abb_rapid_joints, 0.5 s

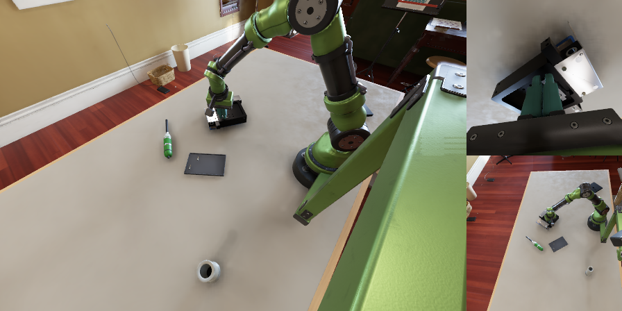R joints -30 30 -21 107 -19 47 64, 430 40 63, 14 -23 -96, 86 51 0, 6. Camera 28 444 537, 38 -45 -81, -76 -65 0
MoveAbsJ [-30.0,30.3,-21.4,106.7,-18.9,46.8,64.5], vmax, fine, tool0;
g_MoveTo 6.2;

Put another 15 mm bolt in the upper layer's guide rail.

g_MoveTo 21.2;
